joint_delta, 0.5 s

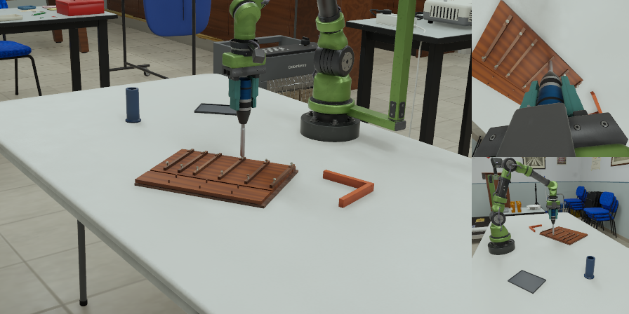R joints -14 15 -1 104 -20 72 87, 380 93 165, 0 0 -100, -100 7 0, 38. Camera 1341 1396 598, -55 -76 -33, -81 58 2

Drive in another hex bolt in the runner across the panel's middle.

R519498519503495500355462
